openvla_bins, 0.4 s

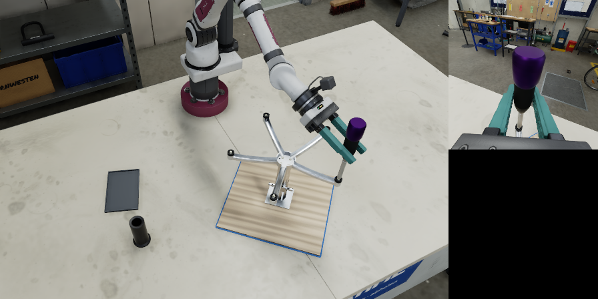R 291 8 921, 65 75 -15, -72 53 -46, 31. Camera 1014, 0 -66 -75

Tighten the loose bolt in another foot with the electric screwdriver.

132 128 123 128 128 128 0
